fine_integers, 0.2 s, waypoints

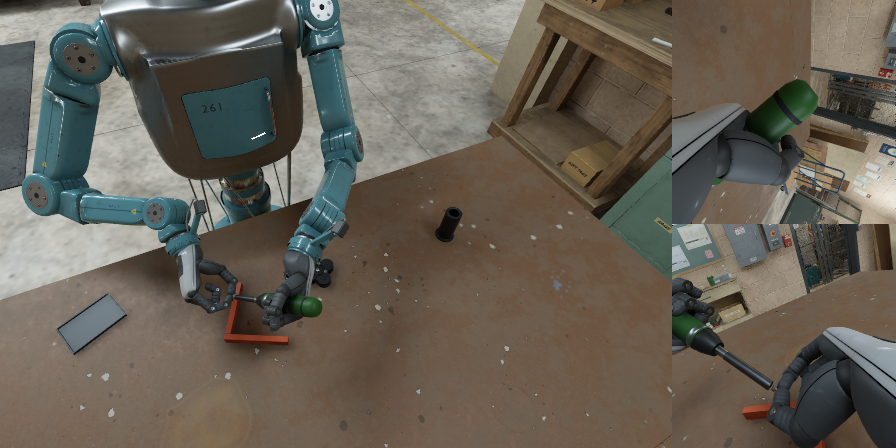R 537 -131 97, 56 67 -50, 77 -64 0, 0, tips 18 40 106, 20 52 108, 6 45 63. L 652 -104 227, 33 -85 42, -63 13 76, 0, tips 35 -64 102, 20 -38 67, 5 -38 65. Base. Camera 893 -102 744, -54 28 -79, 43 90 3
53670,-13108,9733,-21723,-10230,-12642,0,1795,3959,10583,1952,5205,10761,638,4473,6292,65185,-10405,22720,11738,-1218,8320,0,3500,-6406,10247,1998,-3779,6726,526,-3818,6547,0,0,0

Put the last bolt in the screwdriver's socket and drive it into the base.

53658,-13134,9753,-21726,-10232,-12640,0,1827,4423,10337,1975,4821,10522,639,4448,6303,65192,-10421,22779,11785,-1217,8306,0,3445,-6536,10177,2117,-4563,5902,541,-4734,5677,-6,-10,-2
